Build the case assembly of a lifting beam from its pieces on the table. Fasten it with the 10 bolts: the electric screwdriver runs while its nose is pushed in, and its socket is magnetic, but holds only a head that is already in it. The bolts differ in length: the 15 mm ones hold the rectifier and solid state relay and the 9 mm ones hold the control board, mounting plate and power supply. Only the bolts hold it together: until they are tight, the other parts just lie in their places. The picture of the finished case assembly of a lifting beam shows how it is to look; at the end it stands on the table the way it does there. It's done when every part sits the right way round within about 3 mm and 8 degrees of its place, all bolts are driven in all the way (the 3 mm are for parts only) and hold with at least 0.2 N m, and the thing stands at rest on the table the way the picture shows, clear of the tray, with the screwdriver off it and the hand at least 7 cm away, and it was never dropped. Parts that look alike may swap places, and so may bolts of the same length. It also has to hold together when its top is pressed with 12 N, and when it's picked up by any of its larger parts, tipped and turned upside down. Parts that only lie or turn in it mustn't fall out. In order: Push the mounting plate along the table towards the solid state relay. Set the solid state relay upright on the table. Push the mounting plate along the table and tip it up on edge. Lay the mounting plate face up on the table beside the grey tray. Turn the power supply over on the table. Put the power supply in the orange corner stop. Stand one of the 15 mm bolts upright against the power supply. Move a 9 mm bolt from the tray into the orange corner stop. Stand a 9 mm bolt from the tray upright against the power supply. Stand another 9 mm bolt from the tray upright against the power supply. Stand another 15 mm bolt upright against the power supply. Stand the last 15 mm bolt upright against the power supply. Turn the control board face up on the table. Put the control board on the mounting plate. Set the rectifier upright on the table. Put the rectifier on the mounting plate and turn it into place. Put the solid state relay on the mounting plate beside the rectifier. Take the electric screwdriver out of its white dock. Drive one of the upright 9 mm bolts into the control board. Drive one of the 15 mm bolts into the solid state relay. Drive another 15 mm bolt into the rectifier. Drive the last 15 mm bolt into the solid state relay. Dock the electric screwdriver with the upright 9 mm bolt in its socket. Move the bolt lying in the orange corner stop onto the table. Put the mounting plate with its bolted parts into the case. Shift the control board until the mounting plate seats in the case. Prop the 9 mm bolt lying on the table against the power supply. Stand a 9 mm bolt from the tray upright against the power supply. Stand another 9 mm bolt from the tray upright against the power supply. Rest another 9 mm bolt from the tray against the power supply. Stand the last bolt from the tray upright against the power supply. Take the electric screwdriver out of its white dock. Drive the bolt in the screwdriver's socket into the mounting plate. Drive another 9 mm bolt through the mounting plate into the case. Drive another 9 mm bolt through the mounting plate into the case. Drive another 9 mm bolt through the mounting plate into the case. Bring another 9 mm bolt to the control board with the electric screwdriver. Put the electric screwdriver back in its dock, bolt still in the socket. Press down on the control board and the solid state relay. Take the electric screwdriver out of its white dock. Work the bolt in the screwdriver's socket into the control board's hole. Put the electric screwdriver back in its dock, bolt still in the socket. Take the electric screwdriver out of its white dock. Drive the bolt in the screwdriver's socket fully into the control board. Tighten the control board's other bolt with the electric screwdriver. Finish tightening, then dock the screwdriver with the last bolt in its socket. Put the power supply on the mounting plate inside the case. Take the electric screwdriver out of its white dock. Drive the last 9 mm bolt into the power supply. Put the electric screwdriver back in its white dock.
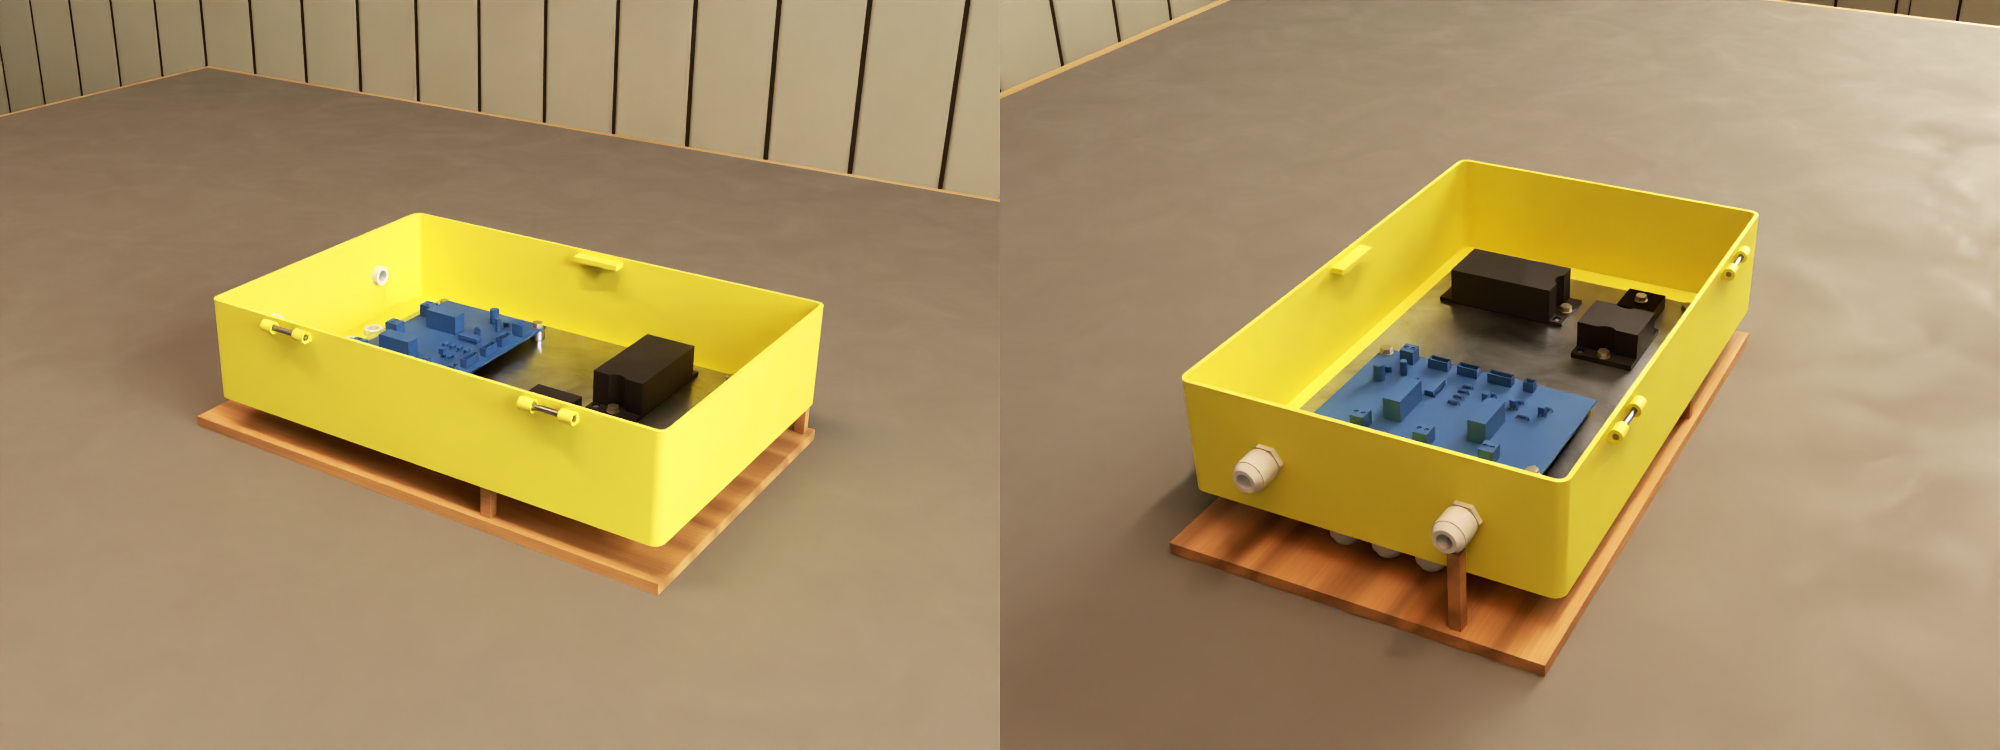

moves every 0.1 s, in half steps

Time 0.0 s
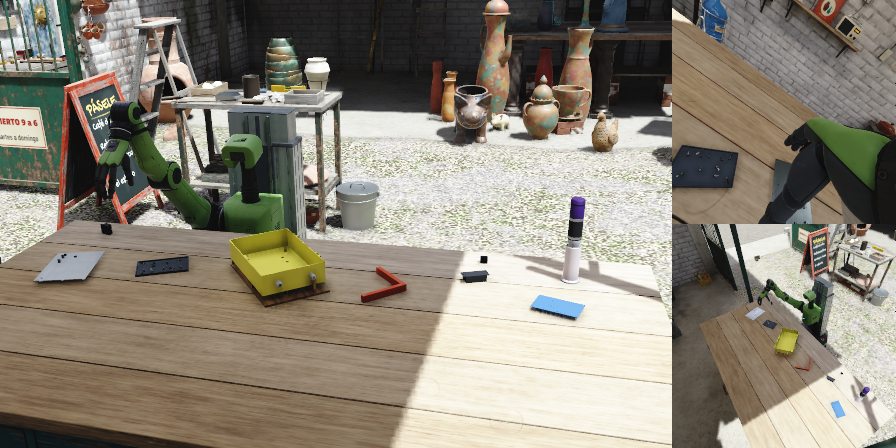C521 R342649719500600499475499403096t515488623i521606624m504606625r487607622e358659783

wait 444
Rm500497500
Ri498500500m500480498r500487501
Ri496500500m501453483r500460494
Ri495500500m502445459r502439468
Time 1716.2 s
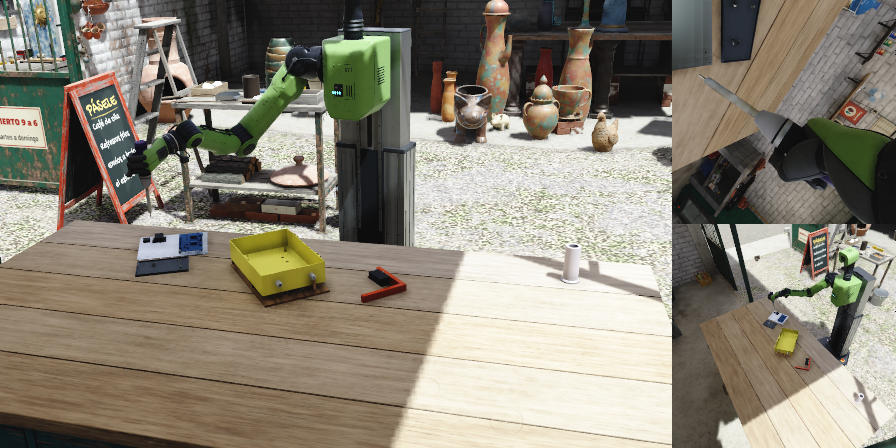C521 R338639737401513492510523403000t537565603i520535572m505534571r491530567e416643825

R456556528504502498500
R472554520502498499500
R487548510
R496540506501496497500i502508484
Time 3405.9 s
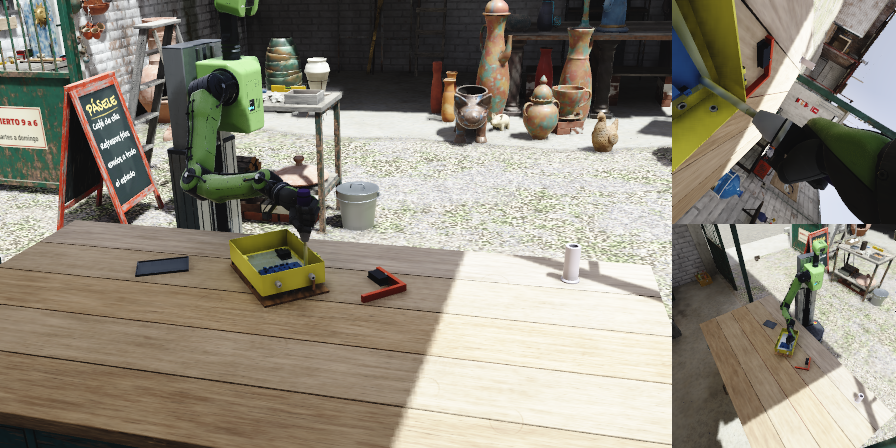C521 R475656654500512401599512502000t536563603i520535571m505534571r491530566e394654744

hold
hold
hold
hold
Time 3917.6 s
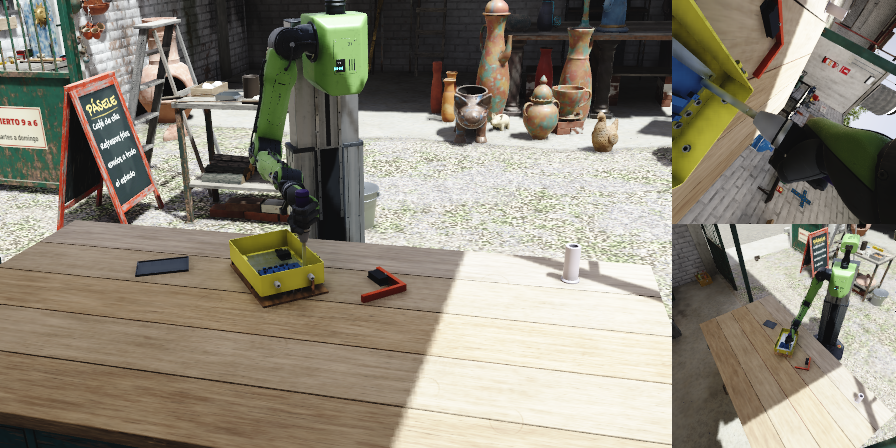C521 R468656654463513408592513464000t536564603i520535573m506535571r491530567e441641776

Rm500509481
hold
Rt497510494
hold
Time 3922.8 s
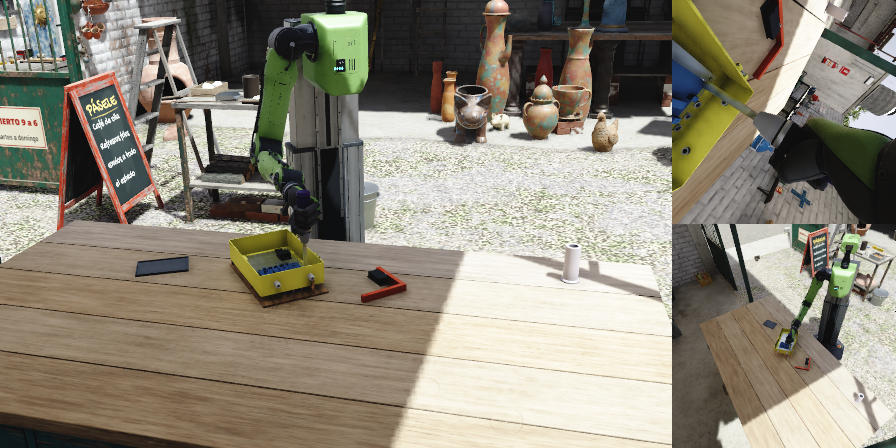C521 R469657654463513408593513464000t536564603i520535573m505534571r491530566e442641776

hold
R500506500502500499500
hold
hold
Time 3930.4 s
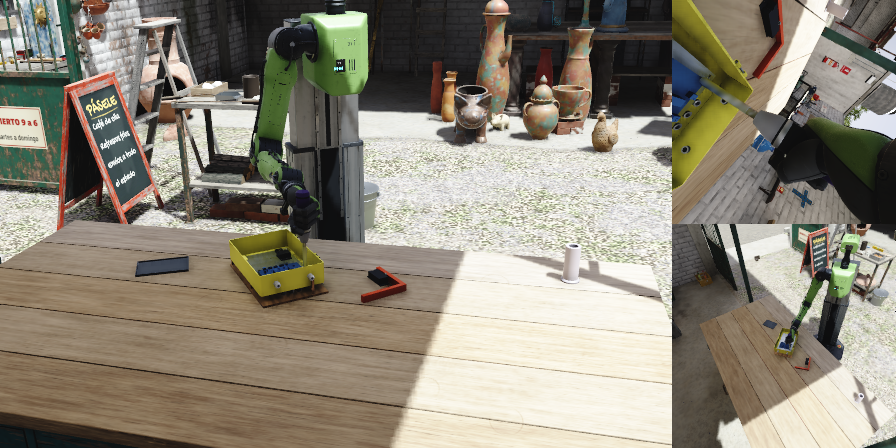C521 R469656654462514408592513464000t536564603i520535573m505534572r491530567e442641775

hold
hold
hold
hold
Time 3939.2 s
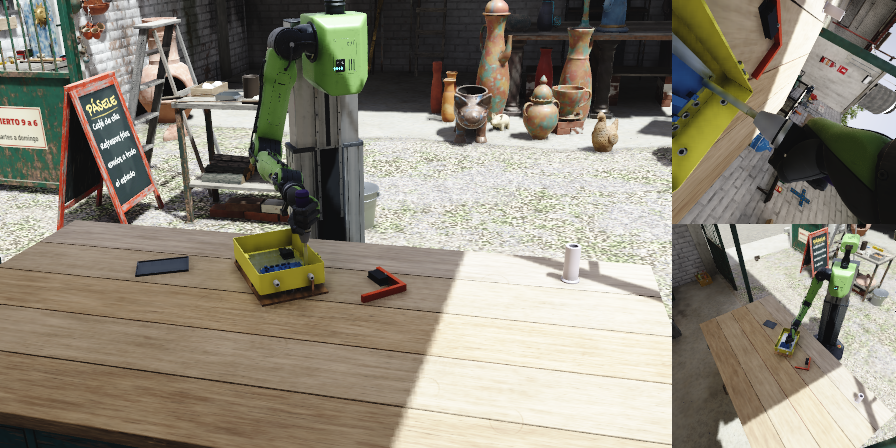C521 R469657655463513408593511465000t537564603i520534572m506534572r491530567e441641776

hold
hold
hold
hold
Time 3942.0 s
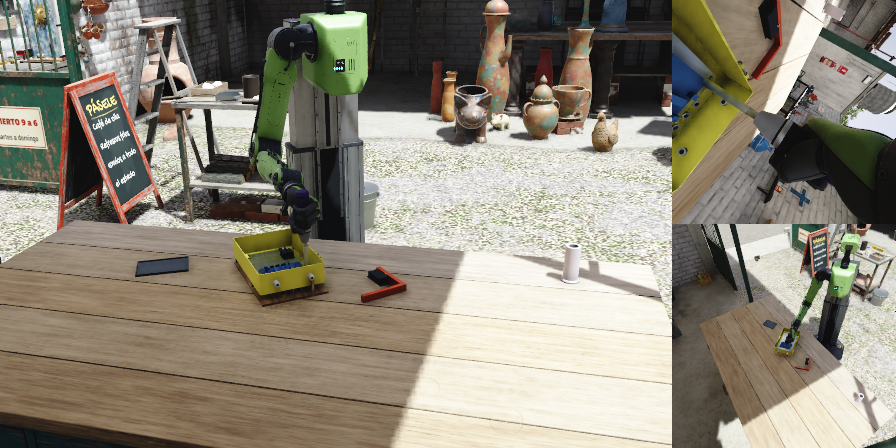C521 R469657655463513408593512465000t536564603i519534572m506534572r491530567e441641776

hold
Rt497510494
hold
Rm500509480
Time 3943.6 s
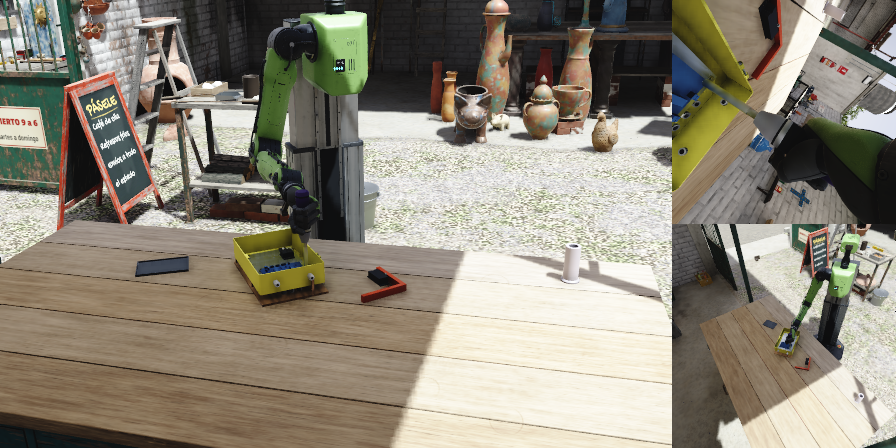C521 R469657655463513408593512465000t537565602i520534572m506534572r491529566e441641776

hold
Rr499514486
hold
hold
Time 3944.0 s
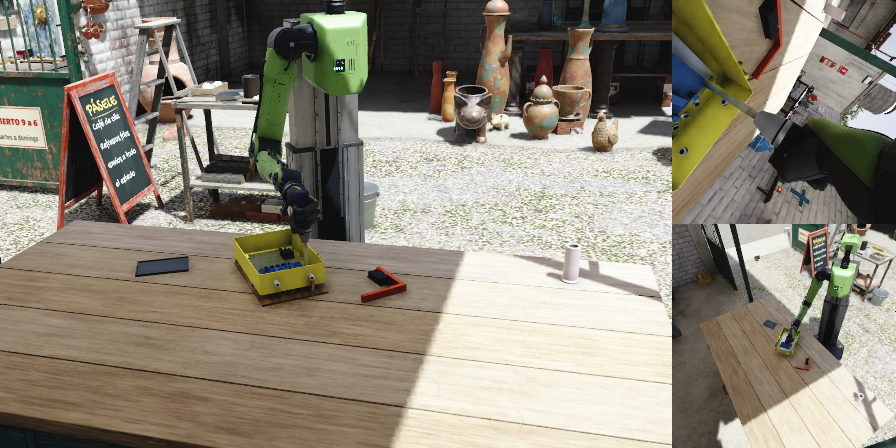C521 R469657655463513408593512465000t537565602i520534572m506534572r491529567e441641776

hold
Rt497509495
hold
hold
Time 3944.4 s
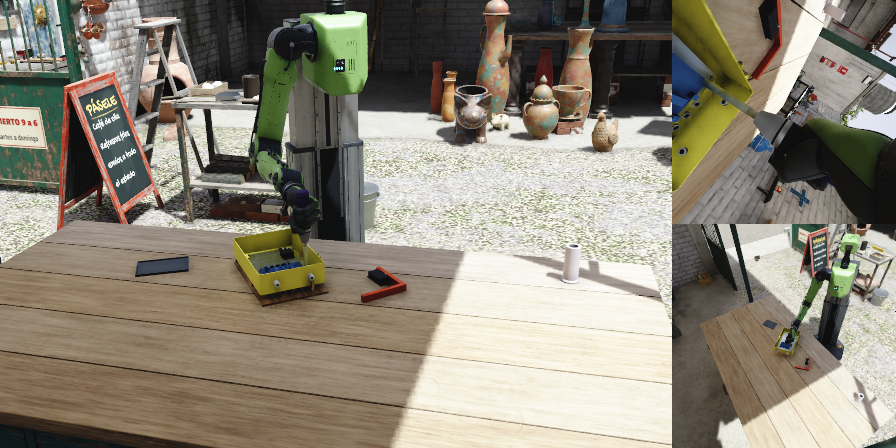C521 R469657655463513408593512465000t537564602i520534572m506534572r491529567e441641776

hold
hold
hold
hold
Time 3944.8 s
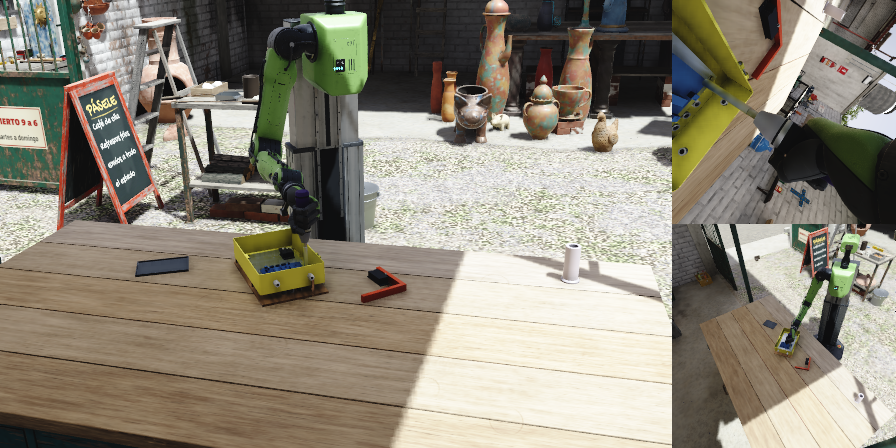C521 R469657655463513408593512465000t537564603i520534572m506534572r491530567e441641776

hold
hold
hold
hold
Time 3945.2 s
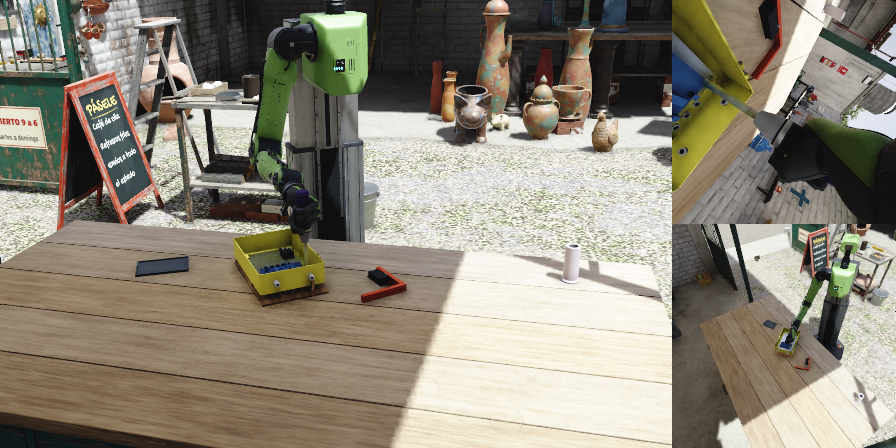C521 R469657655463513408593512465000t537564603i520534572m506534572r491530567e441641776

Rm500509480r498514486
hold
hold
hold
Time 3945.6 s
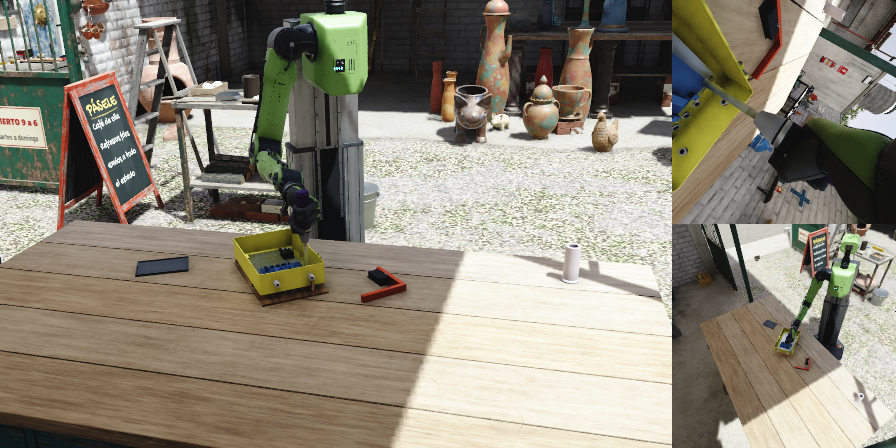C521 R469657655463513408593512465000t537564603i520534572m505534572r491529567e441641776

Rt497510494
hold
hold
R500502491
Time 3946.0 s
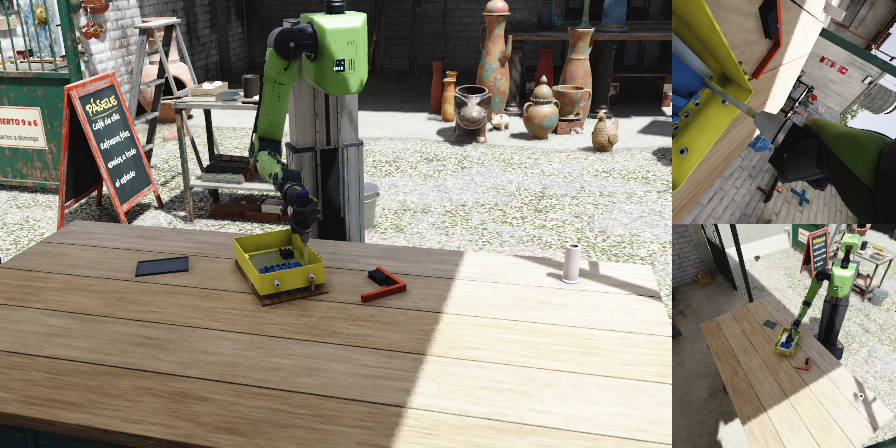C521 R469657655463513408593512465000t537564603i520534572m505534572r491530567e441641776

R504504489
hold
hold
hold
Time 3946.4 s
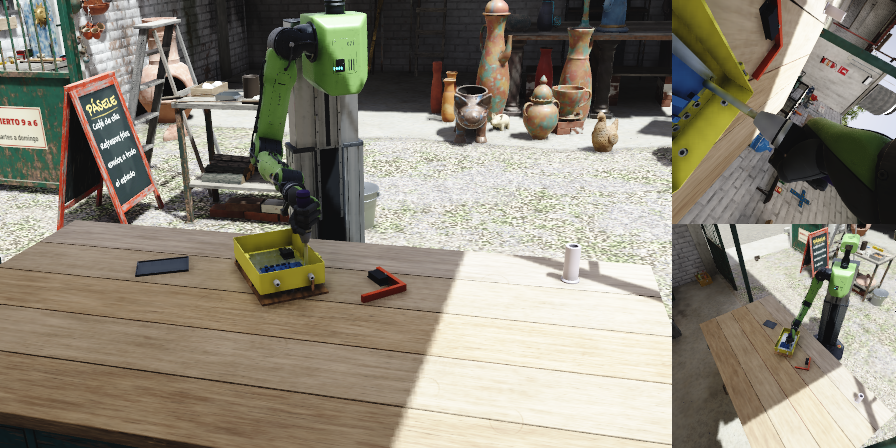C521 R469657655463513408593512465000t537564603i520534572m505534572r491530567e442641776

hold
hold
Rm501509480
hold
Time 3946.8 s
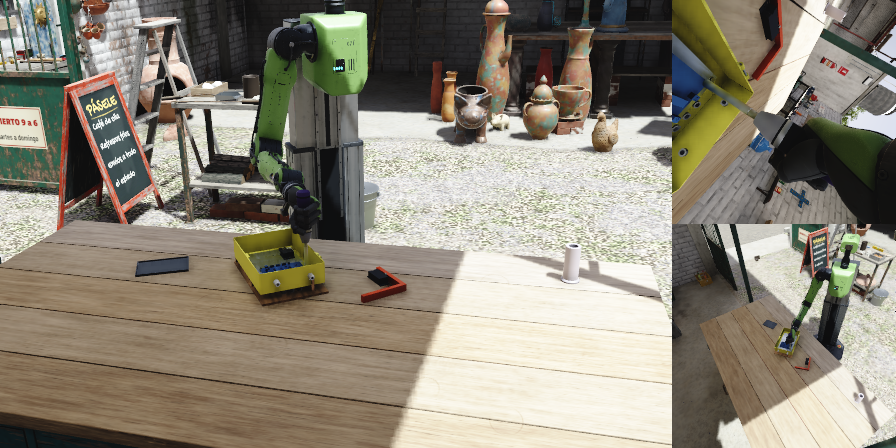C521 R469657655463513408593512465000t537564603i520534572m505534572r491530567e442641776

hold
hold
Rr499514486
hold
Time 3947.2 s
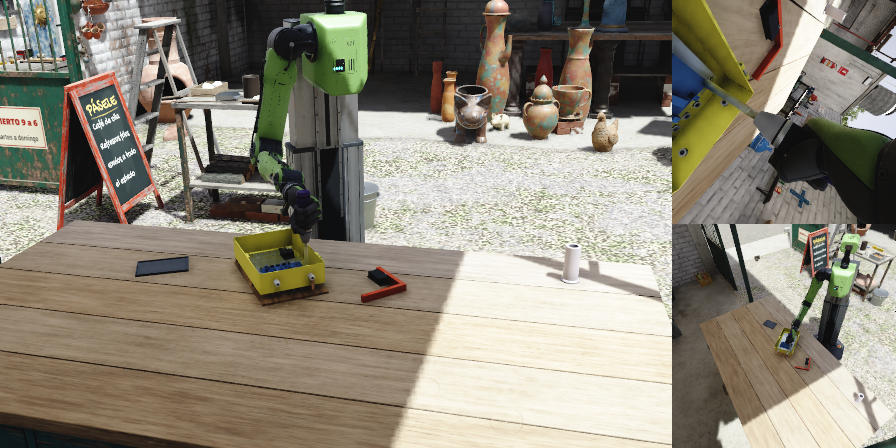C521 R469657655463513408593512465000t537564603i520534572m505534572r491530567e442641776

hold
hold
hold
hold
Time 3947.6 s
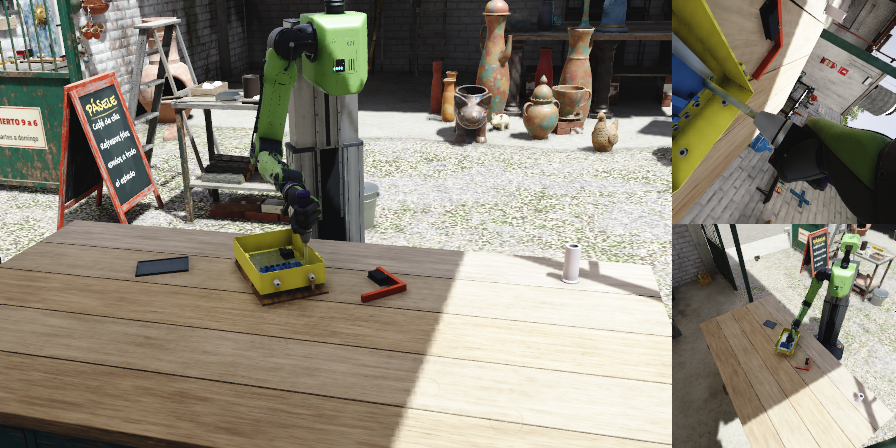C521 R469657655463513408593512465000t537564603i520534572m505534572r491530567e442641776

hold
hold
Ri502511483
hold
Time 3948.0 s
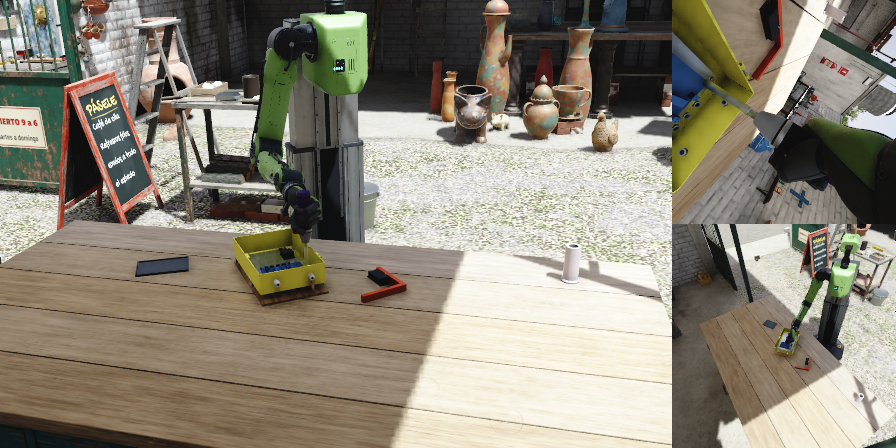C521 R469657655463513408593512465000t537564603i519534572m505534572r491530567e442641776

Rr499514487
hold
hold
hold
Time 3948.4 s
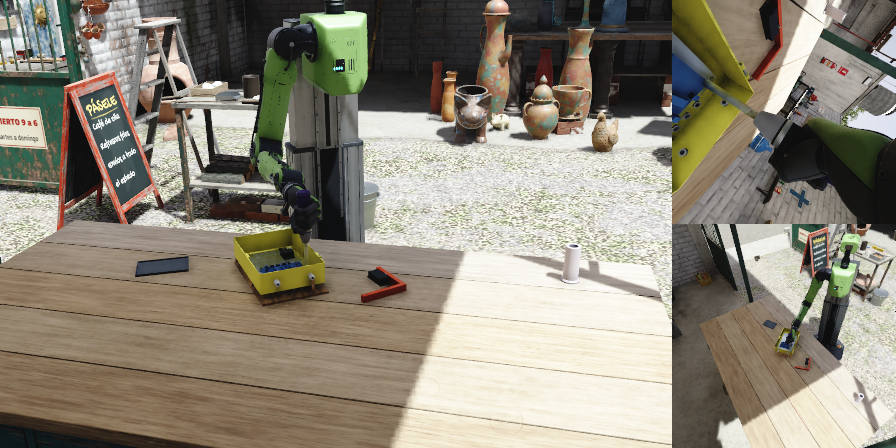C521 R469657655463513408593512465000t537564603i519534572m505534572r491530567e442641776

hold
hold
hold
Rt497510493
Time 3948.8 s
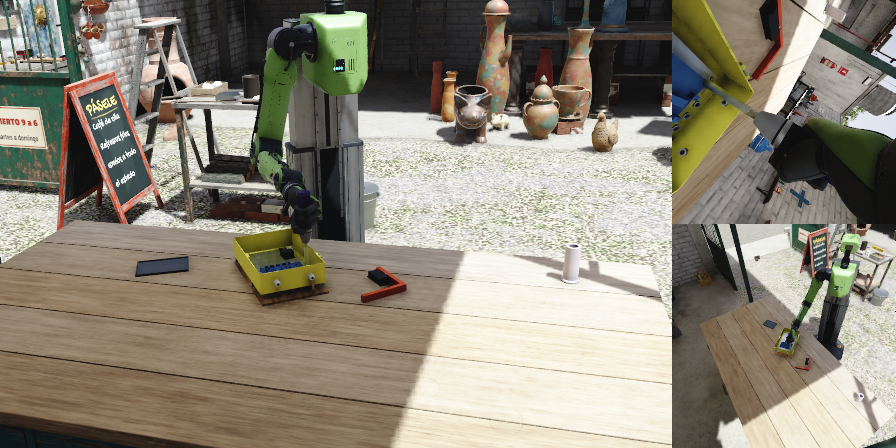C521 R469657655463513408593512465000t537564603i519534572m505534572r491530567e442641776

Rr499513486
hold
hold
hold
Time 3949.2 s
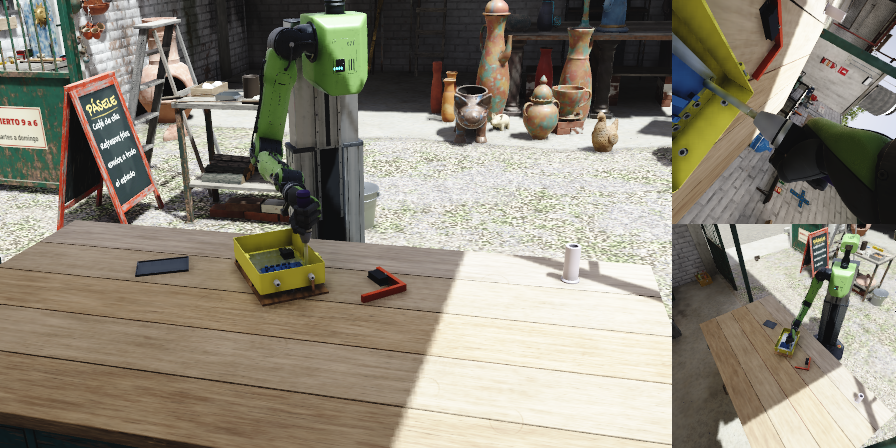C521 R469657655463513408593512465000t537565602i519534572m505534572r491530567e442641776

hold
Rt497509495
hold
hold
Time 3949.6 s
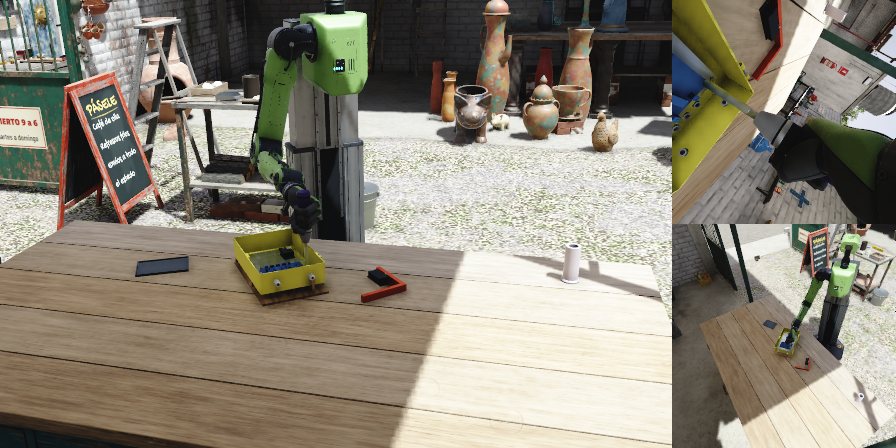C521 R469657655463513408593512465000t537565602i519534572m505534572r491530567e442641776

hold
hold
hold
hold
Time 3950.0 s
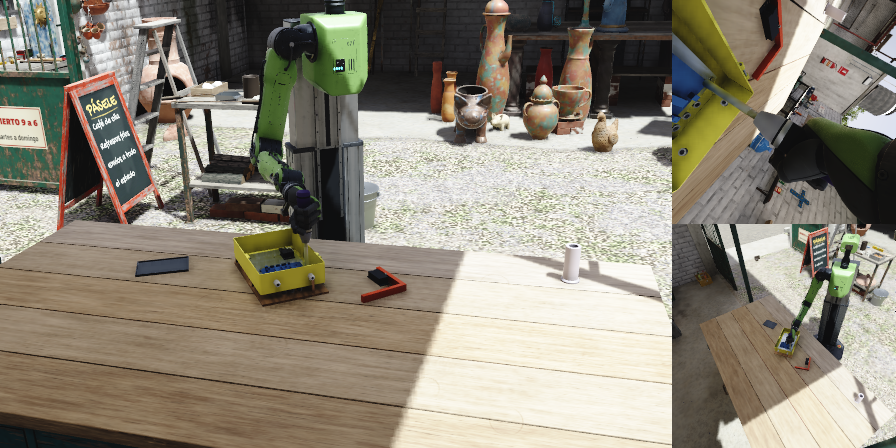C521 R469657655463513408593512465000t537564602i519534572m505534572r491530567e442641776

hold
hold
Rr498513486
hold
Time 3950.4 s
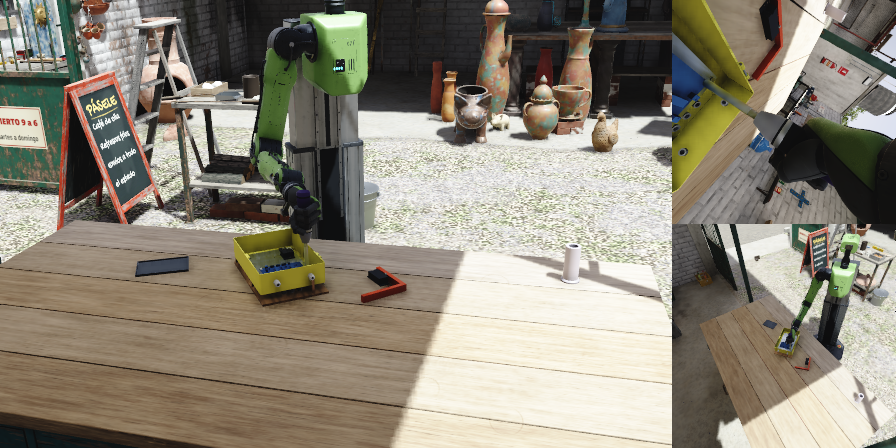C521 R469657655463513408593512465000t537564602i519534572m505534572r491530567e442641776

hold
hold
hold
hold
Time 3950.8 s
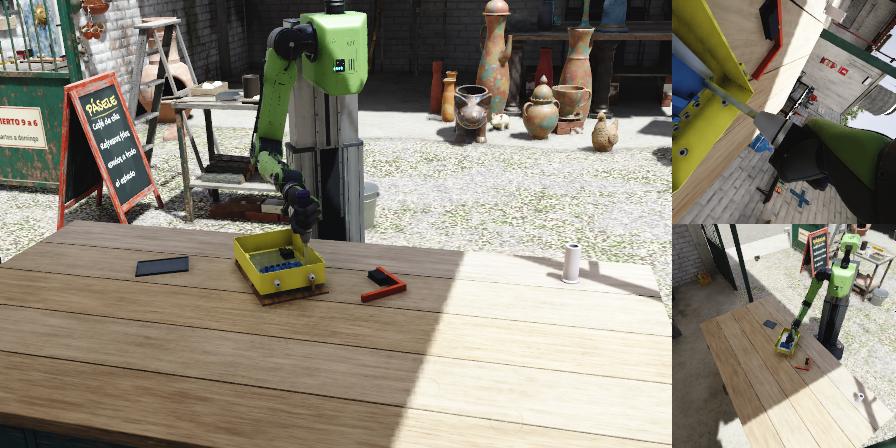C521 R469657655463513408593512465000t537564602i519534572m505534572r491530567e442641776

hold
hold
Rr499513486
hold
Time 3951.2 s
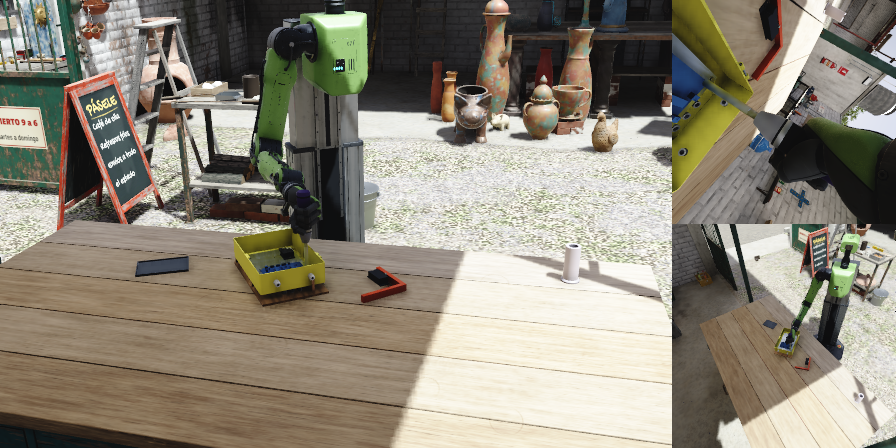C521 R469657655463513408593512465000t537564602i519534572m505534572r491530567e442641776

hold
hold
hold
hold
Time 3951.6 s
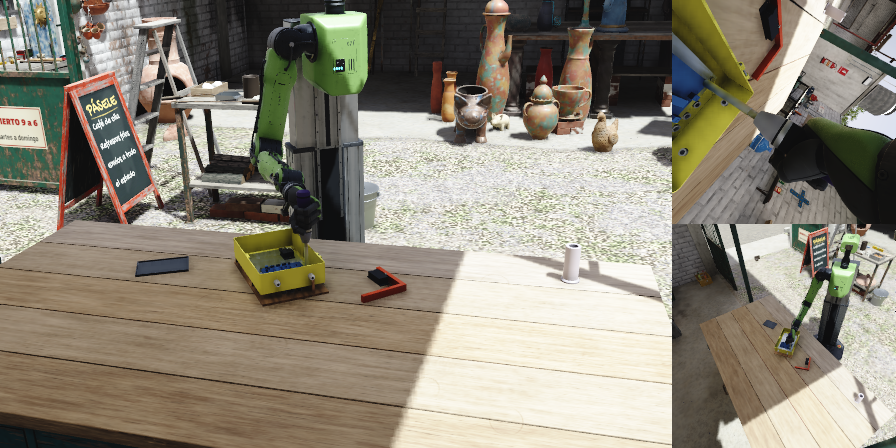C521 R469657655463513408593512465000t537564602i519534572m505534572r491530567e442641776

hold
hold
hold
hold
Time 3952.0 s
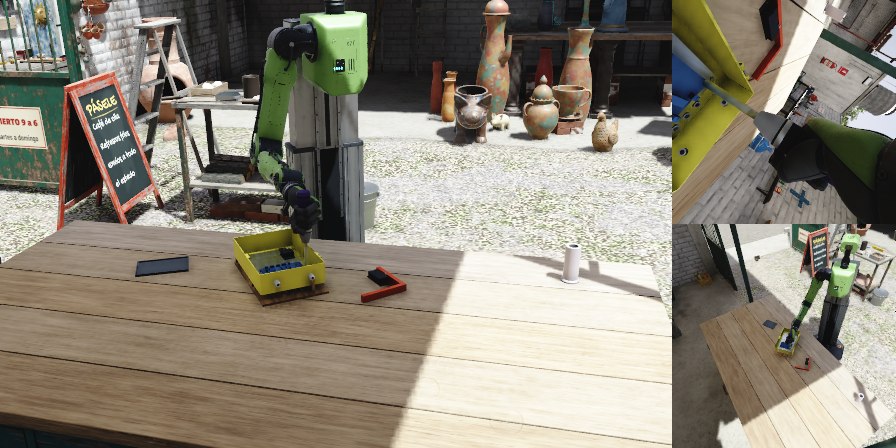C521 R469657655463513408593512465000t537564602i519534572m505534572r491530567e442641776

hold
hold
hold
hold
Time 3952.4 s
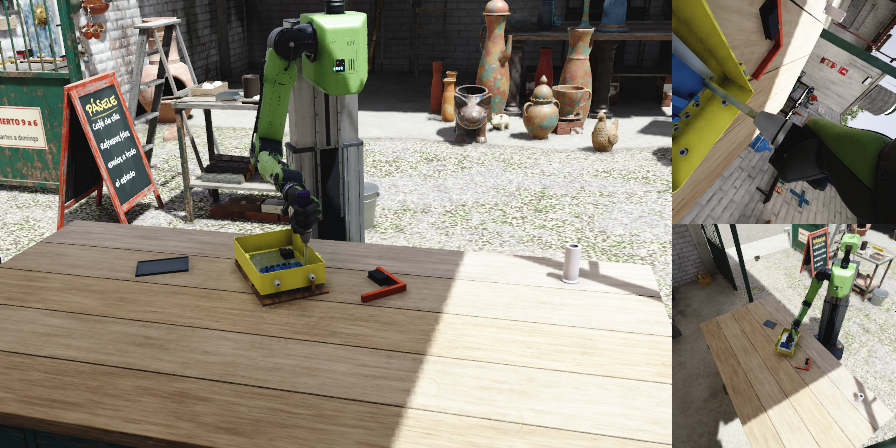C521 R469657655463513408593512465000t537564602i519534572m505534572r491530567e442641776

Rr499513485
hold
hold
hold
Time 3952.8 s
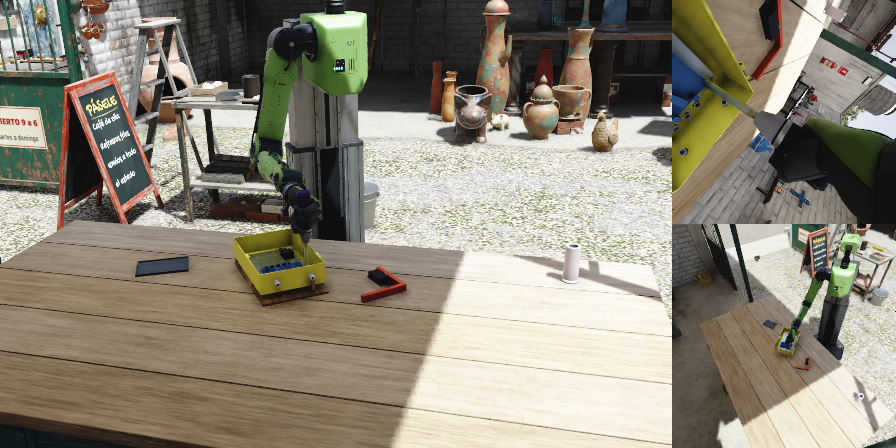C521 R469657655463513408593512465000t537564602i519534572m505534572r491529567e442641776

hold
hold
hold
R498502490501500502500
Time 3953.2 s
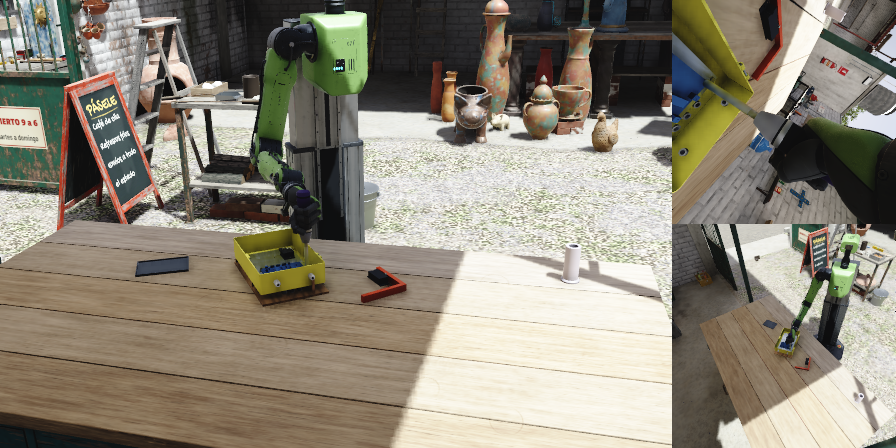C521 R469657655463513408593512465000t537564602i519534572m505534572r491529567e442641776

R496502491500500500500
R494502492500500500500i503511483r499514486
R494502492500500500500
R495502494499500498500
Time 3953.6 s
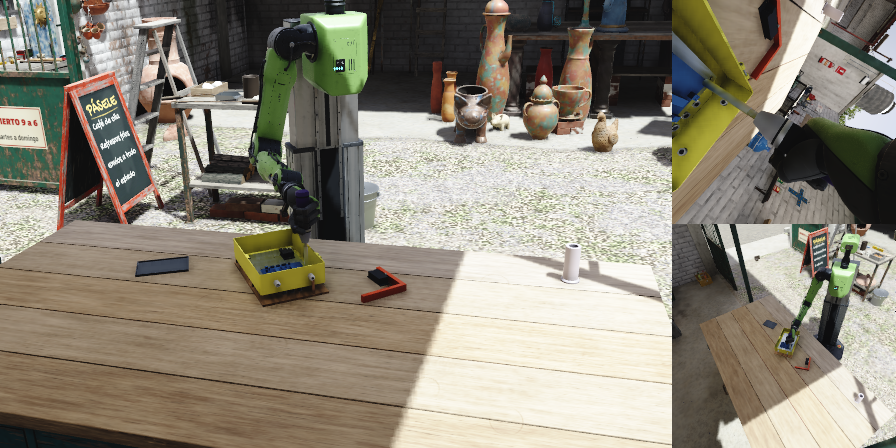C521 R469657655464512407593510465000t537564602i520534572m506534572r491530567e441641777

R496504495
R496504495497500499500
R496502495
R496502497497498499500
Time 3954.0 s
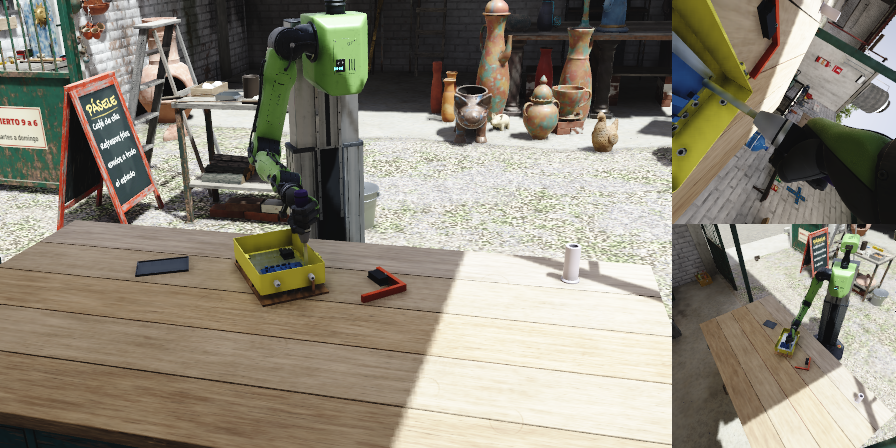C521 R468656656465511407594508466000t537564602i520534572m506534572r491530567e440641777

R496504497
Ri502511483
Rt498509494
hold
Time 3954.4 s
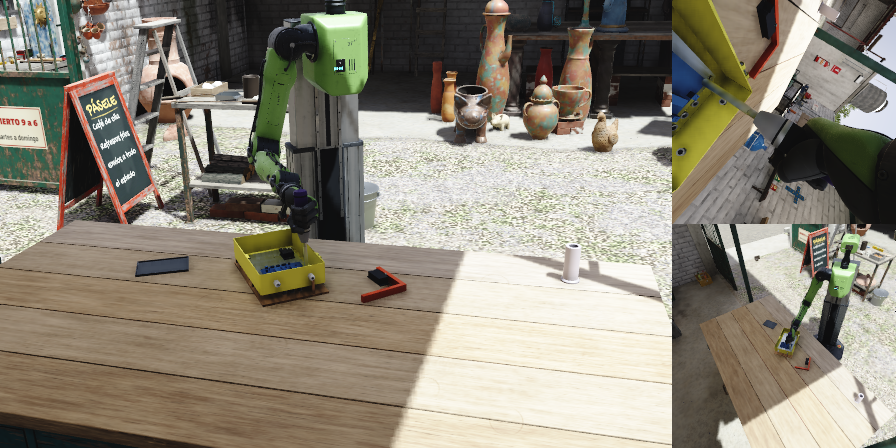C521 R468656656465511407594507466000t537564602i520534572m506534572r491530567e440641778

hold
Rm500509480
hold
hold
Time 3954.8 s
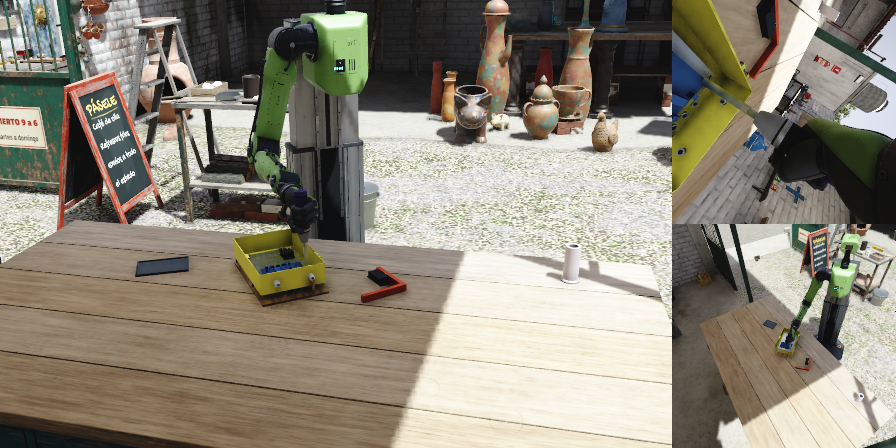C521 R468656656465511407594507466000t537565602i520534572m505534572r491530567e440641778

hold
hold
hold
Rt497509495r499513485
